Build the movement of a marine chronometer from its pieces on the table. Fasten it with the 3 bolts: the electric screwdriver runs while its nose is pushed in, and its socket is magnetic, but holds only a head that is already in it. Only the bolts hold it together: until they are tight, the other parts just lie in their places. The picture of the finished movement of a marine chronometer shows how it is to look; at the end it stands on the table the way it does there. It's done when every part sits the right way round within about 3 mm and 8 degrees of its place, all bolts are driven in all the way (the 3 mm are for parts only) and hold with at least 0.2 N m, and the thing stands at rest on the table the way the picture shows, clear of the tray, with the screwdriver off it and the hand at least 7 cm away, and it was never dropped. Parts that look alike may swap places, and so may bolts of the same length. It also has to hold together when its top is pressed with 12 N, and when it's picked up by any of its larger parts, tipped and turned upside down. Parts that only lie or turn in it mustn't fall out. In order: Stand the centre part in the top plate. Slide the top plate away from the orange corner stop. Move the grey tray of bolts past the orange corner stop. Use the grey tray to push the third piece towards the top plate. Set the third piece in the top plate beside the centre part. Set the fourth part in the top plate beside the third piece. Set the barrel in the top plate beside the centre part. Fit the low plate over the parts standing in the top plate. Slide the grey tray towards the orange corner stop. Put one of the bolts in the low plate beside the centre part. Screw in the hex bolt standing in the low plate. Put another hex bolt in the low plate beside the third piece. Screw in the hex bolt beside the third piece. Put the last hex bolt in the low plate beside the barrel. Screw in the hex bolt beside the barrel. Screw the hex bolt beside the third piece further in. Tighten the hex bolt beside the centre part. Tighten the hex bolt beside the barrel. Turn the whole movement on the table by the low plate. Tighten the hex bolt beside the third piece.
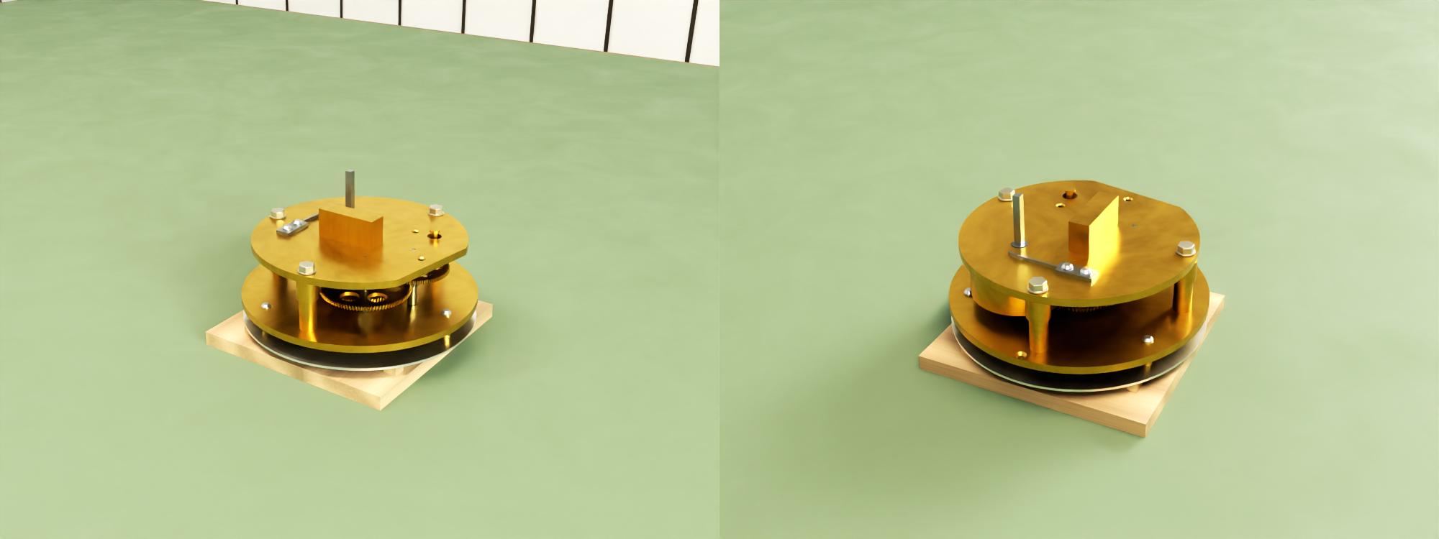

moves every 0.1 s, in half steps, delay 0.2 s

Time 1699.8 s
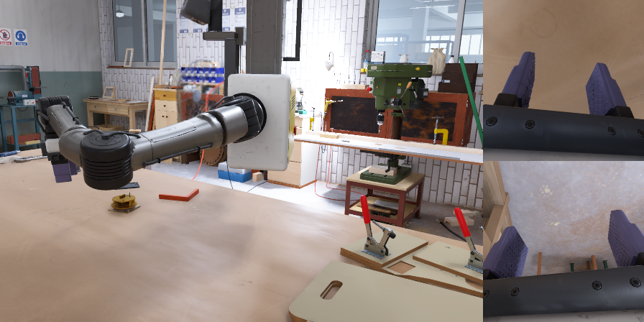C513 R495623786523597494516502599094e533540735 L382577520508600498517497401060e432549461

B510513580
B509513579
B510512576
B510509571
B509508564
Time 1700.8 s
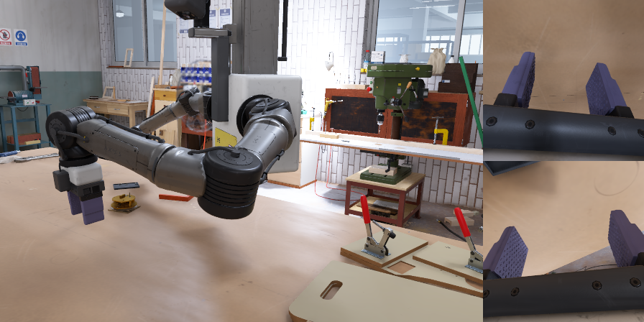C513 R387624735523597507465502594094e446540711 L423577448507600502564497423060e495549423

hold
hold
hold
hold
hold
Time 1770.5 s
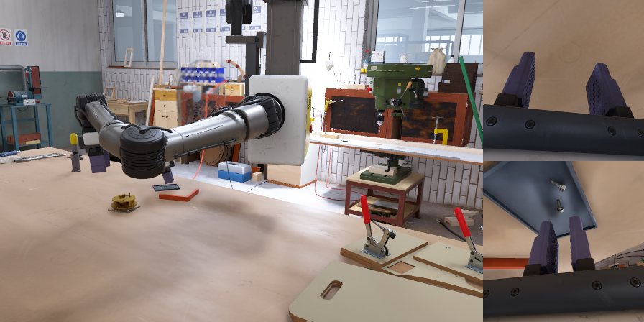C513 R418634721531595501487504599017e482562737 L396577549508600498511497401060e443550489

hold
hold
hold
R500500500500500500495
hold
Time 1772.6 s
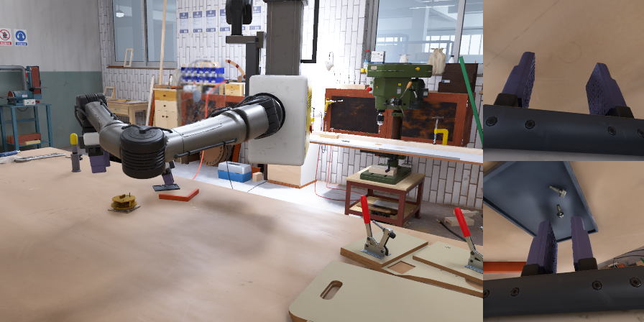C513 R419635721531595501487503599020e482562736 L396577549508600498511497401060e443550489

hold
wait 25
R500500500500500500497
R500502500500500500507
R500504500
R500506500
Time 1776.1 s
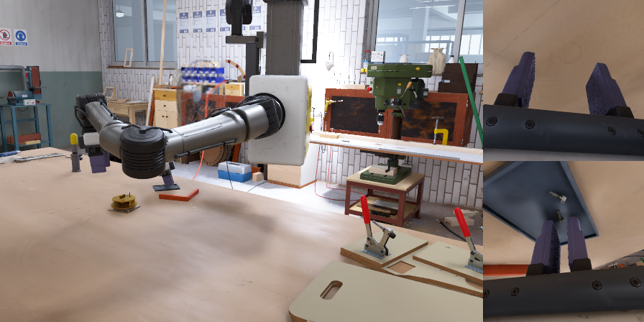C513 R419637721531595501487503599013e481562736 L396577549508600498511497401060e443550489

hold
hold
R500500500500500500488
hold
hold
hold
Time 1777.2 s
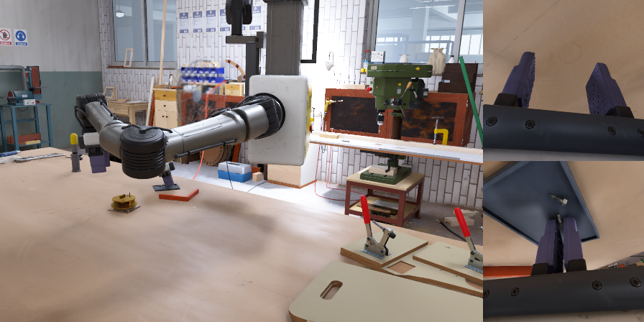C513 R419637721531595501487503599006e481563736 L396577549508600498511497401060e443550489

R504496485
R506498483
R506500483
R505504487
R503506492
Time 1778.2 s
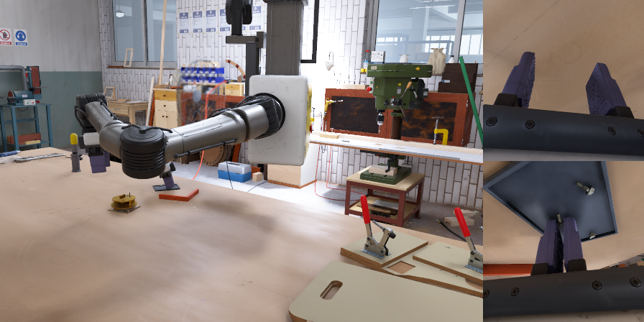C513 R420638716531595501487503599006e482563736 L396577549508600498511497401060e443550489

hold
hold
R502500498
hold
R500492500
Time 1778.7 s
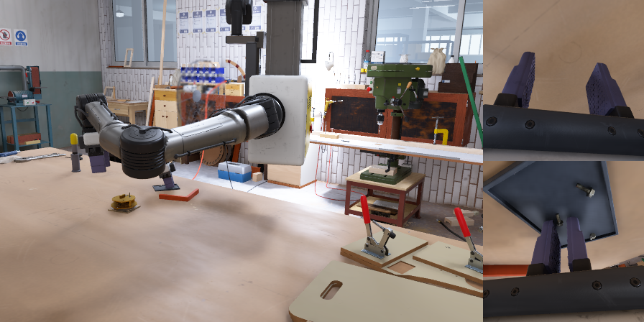C513 R420638716531595501487503599012e482563736 L396577549508600498511497401060e443550489

R500484500500500502500
R494482501499500506504
R488486499499500510500
R477492497498500518500
R468496498497500525500
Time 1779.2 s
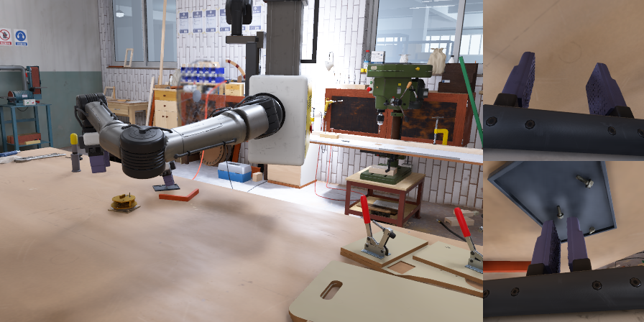C513 R419635716528596501487503599012e483562737 L396577549508600498511497401060e443550489

R466500500497500529500
R470500500499502526500
R478504499498502520500
R486510500499500512500
R492516499501500506503e498500498
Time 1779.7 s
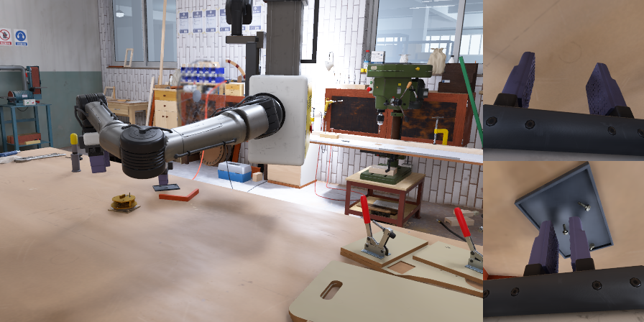C513 R412634715507600500487501599016e485562739 L396577549508600498511497401060e443550489

R496516498500500502500
R498510498
R500504500
R500500500500500500494
hold
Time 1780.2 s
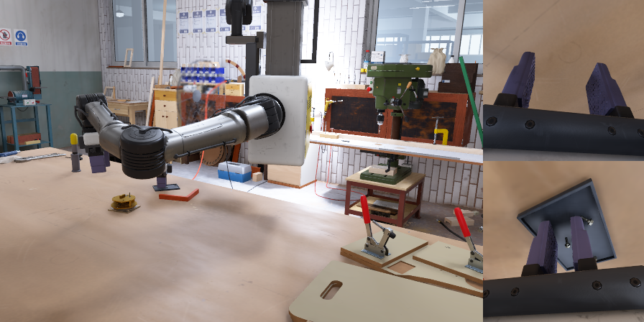C513 R410637715503600499487501599019e485563738 L396577549508600498511497401060e443550489

hold
R500500500500500500504
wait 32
R500500500500500500503
R500504502
R500506502
R500506500
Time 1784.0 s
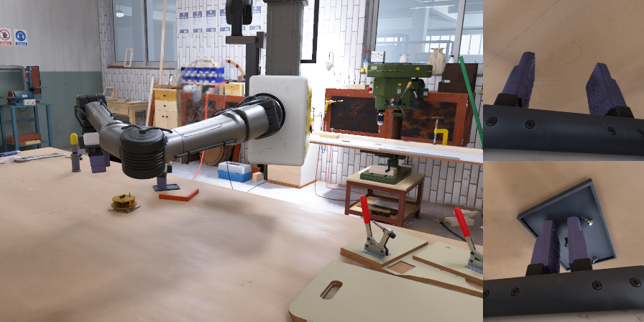C513 R410637715503600499487501599013e485563738 L396577549508600498511497401060e443550489

R502504498500500500503
R502506500500500500495
R502506500
R500506500
R500506500500500500505
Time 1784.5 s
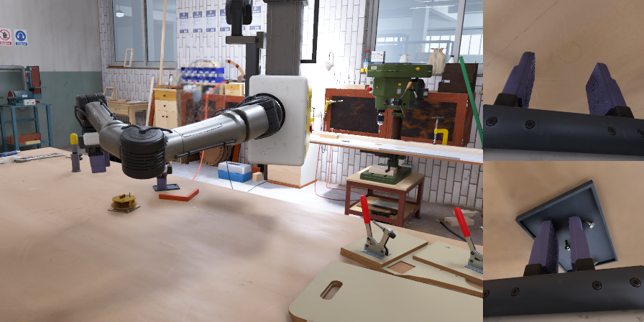C513 R410639715503600499487501599016e485564738 L396577549508600498511497401060e443550489

hold
R500506500500500500497
hold
R500506498500500500497
hold
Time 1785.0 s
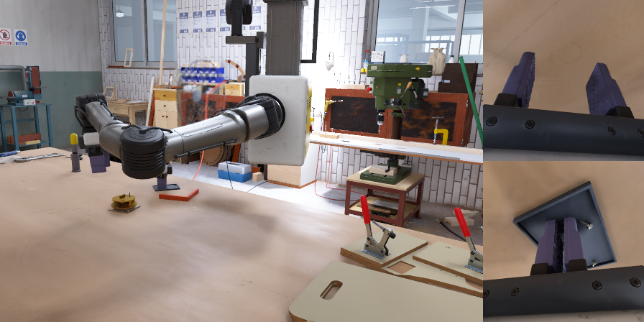C513 R410639716503600499487501599007e485564738 L396577550508600498511497401060e443550489

R502504498
R502496498
R502490498
R500482500498500502505
R500482502
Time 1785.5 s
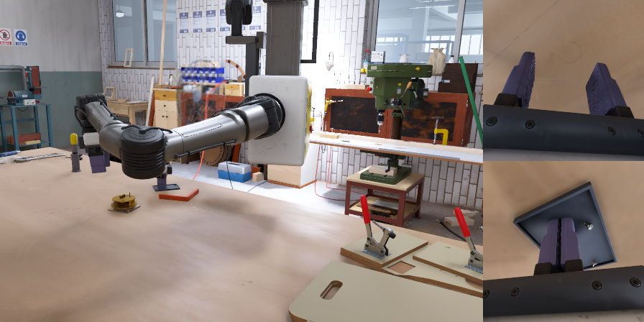C513 R410639715504600500487501599002e485564738 L396577549508600498511497401060e443550489

R500488502500500500500
hold
hold
hold
hold
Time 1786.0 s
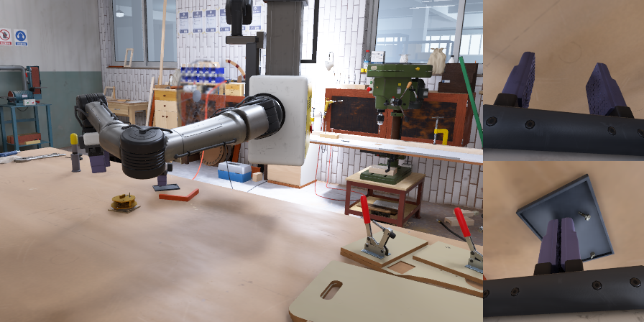C513 R411636715503600499487501599002e486562739 L396577549508600498511497401060e443550489

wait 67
E502500
E517503
E543508
E575515
E606522
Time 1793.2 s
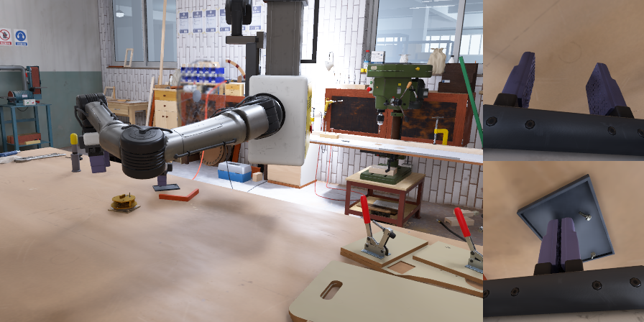C513 R411636715503600499487501599002e486562739 L396577549508600498511497401060e443550489

E632527
E650530
E657532
E653531
E639528
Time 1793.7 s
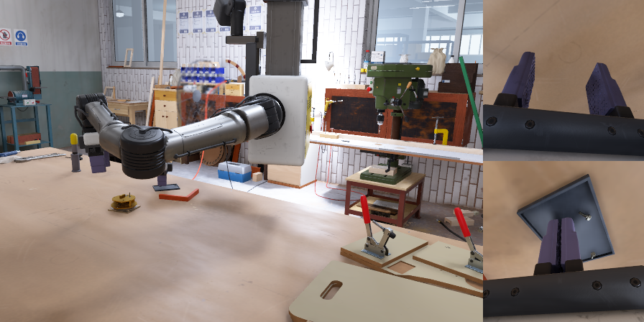C513 R411636715503600499487501599002e486562739 L396577549508600498511497401060e443550489

E616523
E584517
E549510
hold
hold
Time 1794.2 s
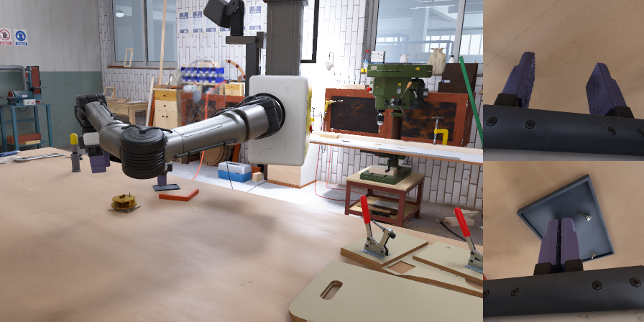C513 R411636715503600499487501599002e486562739 L396577549508600498511497401060e443550489

hold
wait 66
L500500500500500500460
R499490498 L507504508500504500460
R497472499 L516512520503510501460
R502462489497502497500 L528520537503520503461
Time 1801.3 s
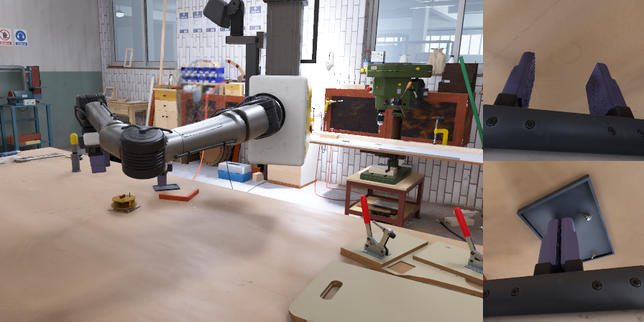C513 R411636715503600499487501599002e486562739 L396577549508600498511497401060e443550489

R511464471491508493500 L539526550504526505500
R519468451485514488500 L547530560506532506500
R523472434479520484500 L551532565506534506500
R526476423477522483500e494498496 L553532566506534506500
R525482421478522480500 L553532566506534506500
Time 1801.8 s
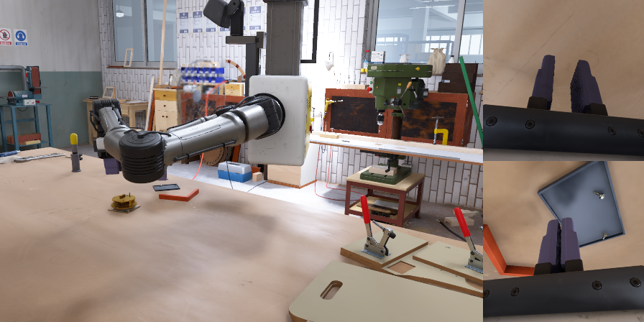C513 R412627709507599493492508599002e486560740 L403582560504600500492500400020e442554491

R526486423478520480500 L555532565505534509500
R528490422477520478500 L555534565505534509500
R528492422479520478500 L558536567505534507500
R528496422481520477500 L555536565505534507500
R526496425481520477500 L552534564503534509500
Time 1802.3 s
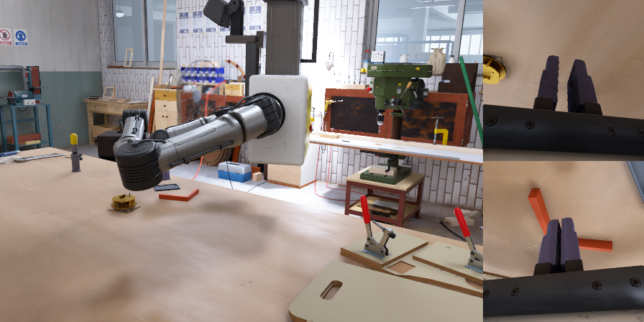C513 R418623691519594473512525596002e484562738 L416590577498600504464503407014e438561498

R525496427481520477500e489516487 L551532565503534509500
R525494427482518474500 L551534567503534508500e480526556
R525494427482518474500 L553534566503534508500
R524494426482516474500 L552532562501534510500
R528496424484516472500 L553534560501532510500
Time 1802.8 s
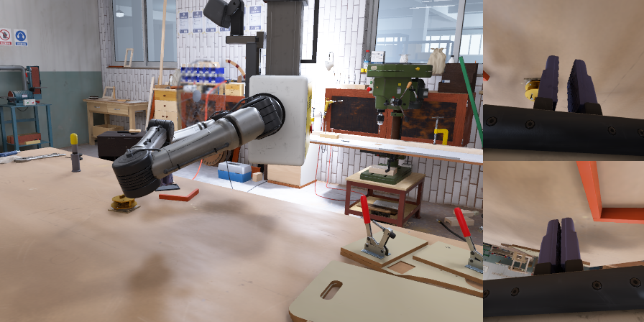C513 R425621670533581451539536585002e481566734 L431600597492599509435502424014e433569512

R528494424484516472500 L545528550503528508500
R526492425484516472500 L534520537502522506500
R524492424486514471500 L521512522501512504500
R523494426486512471500 L508504510
R523496426485512469500 L501500502500502500500
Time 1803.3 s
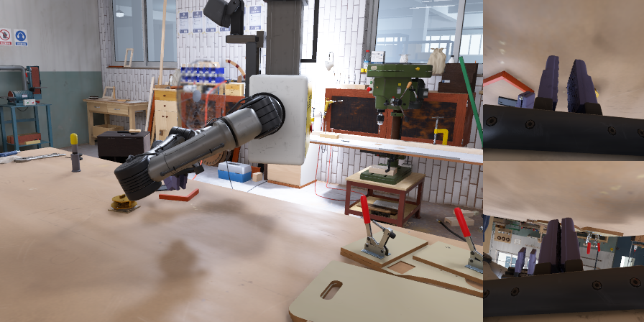C513 R432620650543562434560535572002e479574729 L443608612487598514417497445014e430576527

R523498426487512469500
R523504428487510469500e491532467
R526508429487510469500
R525512432487508469500
R523516434487508471500
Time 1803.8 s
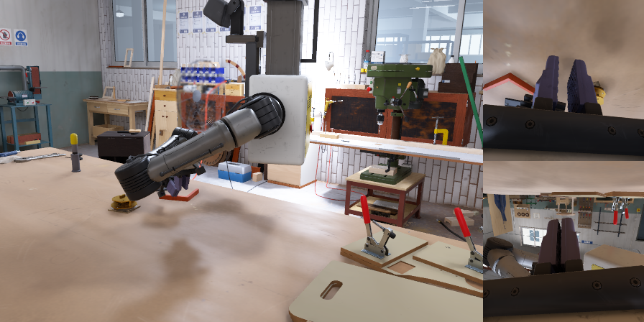C513 R437619633549543424574526562002e477582720 L444608613487598514415496447014e430576528

R519516440491506474500
R514512455493504479500
R508506474495502487500
R503502490
hold
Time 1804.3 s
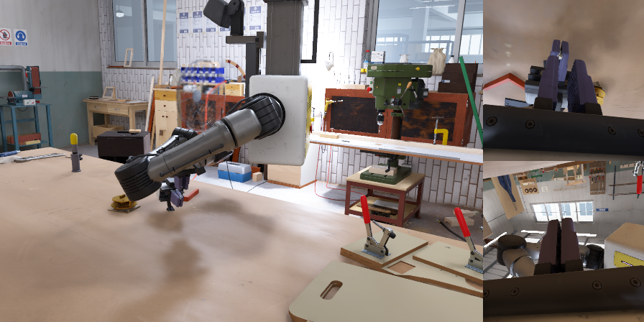C513 R444624615553519417583510555002e477592710 L444608613487598514416496447014e430577528

hold
hold
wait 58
L498502501
L496508506497500499500
L492516513
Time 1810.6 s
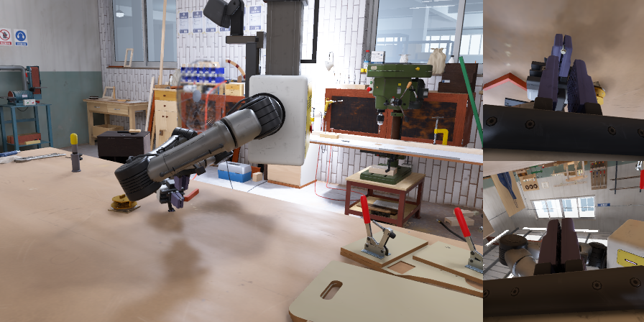C513 R444624613553518417583508554002e477593709 L444608613487598514416496447014e430577528

L489520517497498497500
L489520517
L492516513499500498500
L494514508
L497512503497500499500
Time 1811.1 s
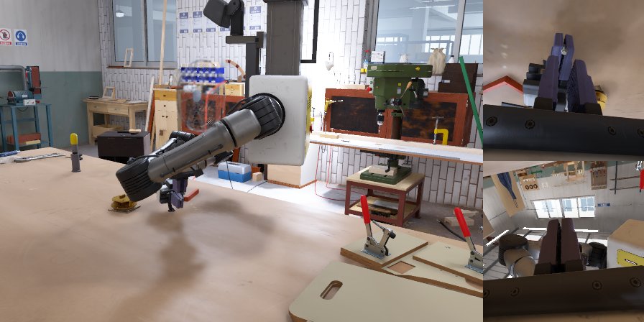C513 R444624613553518417583508554002e477593709 L443612616488599512416497446014e430578531

L499510503
L501508502500500500500
L500506500
hold
hold
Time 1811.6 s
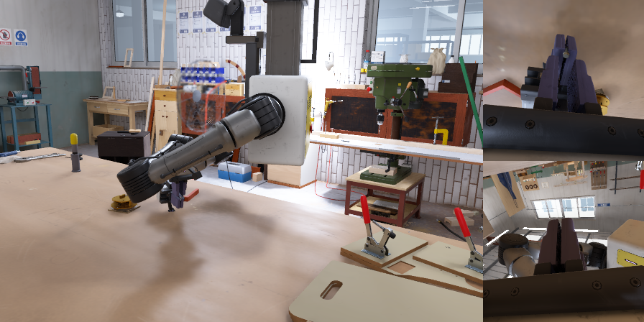C513 R444624613553518417583508554002e477593709 L442615618489599511416497446014e430579532

hold
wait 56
L500502500
hold
L500502500
L500504500
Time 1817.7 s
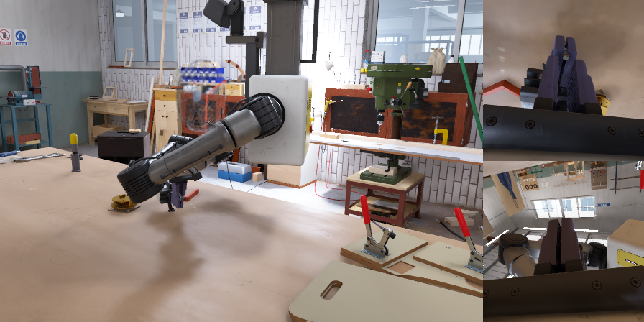C513 R444624613553518417583508554002e477593709 L442616617489599511416497446014e430580532

hold
L500504500
L500504500500500500497
hold
hold
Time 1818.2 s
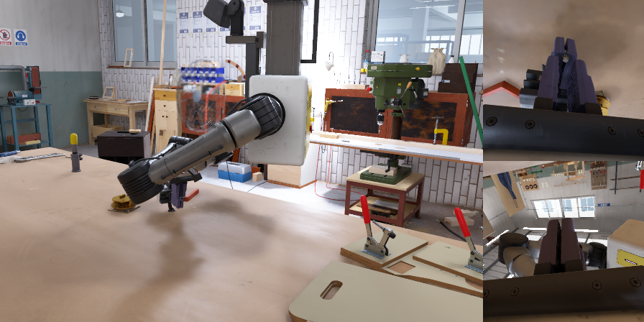C513 R444624613553518417583508554002e477593709 L441617617489599511416497446014e430580532

L500500500500500500497
hold
L500500500500500500497
hold
hold
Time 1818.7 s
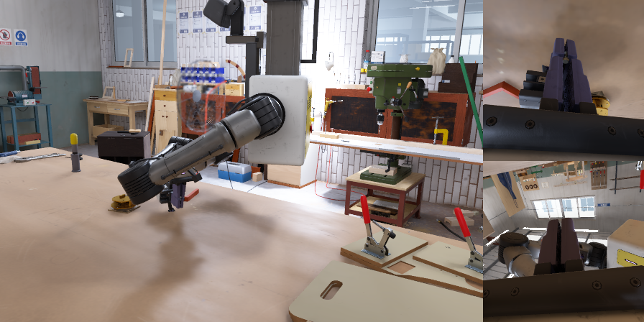C513 R444624613553518417584508554002e477593709 L442617617489599511416497446005e431580532

hold
hold
L502500499500500500507
hold
L500502500
hold
hold
R500500500
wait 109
R500500500500500500515
R500500500500500500512
hold
hold
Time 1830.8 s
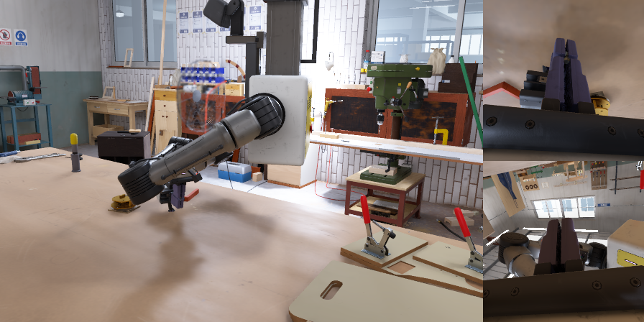C513 R444624613553518417583508554002e477593709 L442617617489599511416497446005e431580532

hold
hold
R499500503
R489500517
R478500533
R471498551501500504500
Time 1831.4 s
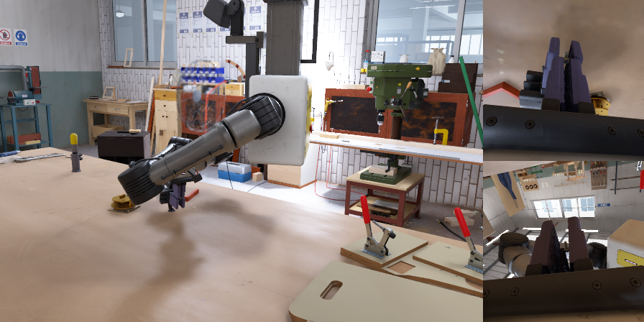C513 R444624613553518417583508554014e477593709 L442617617489599511416497446005e431580532

R471494561505500507500
R477482574512498515500e499456545 L500492500
R486468581518496521500 L500486500
R492460586524494525500 L499482503
R497460586525494527500 L497482503500498500500
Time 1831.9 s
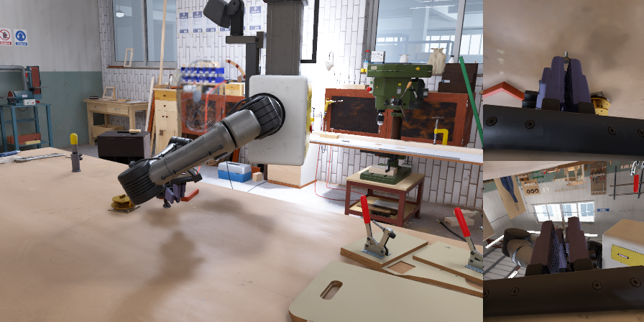C513 R438623627552524418583511555014e477588716 L442617617489599511416497446005e431580532

R499458585525494529500 L493484505500492500500
R497456586525494527500 L487490505499486498500
R495454587526492527500 L478496510497478499500
R493456587526490527500e521434546 L470500511497470499500
R494456589526490525500 L468504511497466499500e496500514
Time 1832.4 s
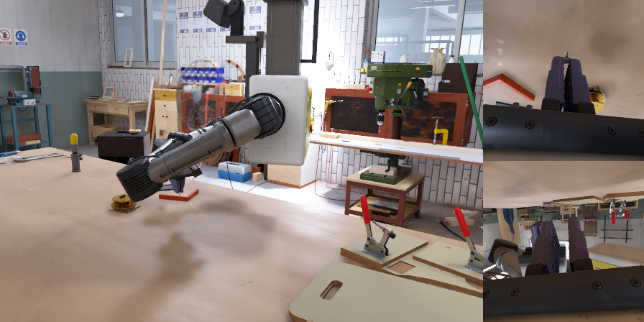C513 R436612648546551427577517561014e482571732 L441613618489599511418497443005e429579533

R494456589526490525500 L468506511499464498500
R495454587528490524500 L464506513499464498500
R493456583528490524500 L464508513497464499500
R491454582528488524500 L464506513497464499500
R490452584527488522500 L464504513497464499500
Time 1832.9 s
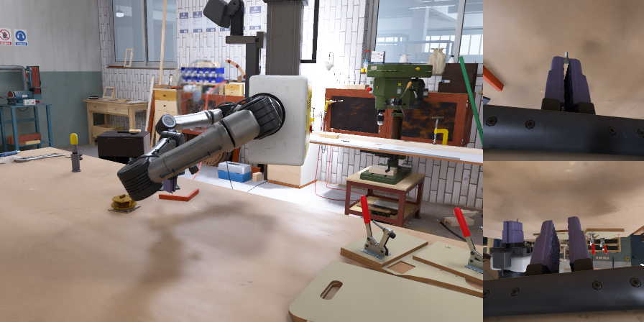C513 R435599673535578449566518573014e489555743 L432613620489599505440498420005e429579537

R491452588529488522500 L464504513497464499500
R492452590529488522500 L462504513498464501500
R493452587529488522500 L463504515500464500500
R493454583528488520500e531462516 L465504515498464501500
R496462565522490515500 L467504514499464503500
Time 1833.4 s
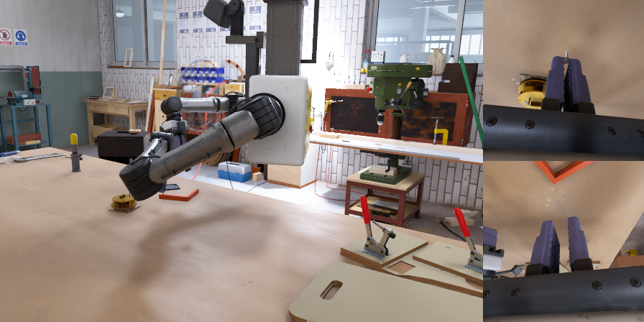C513 R432586696521594474555511583014e497545749 L422615623489599499470496405005e429581542

R496472548517494511500 L465506515499464503500
R496486525508496506500 L464508513498464501500
R499494509 L464506513499464503500
R501500502502500499500 L464504513499464503500
L465506515499464503500
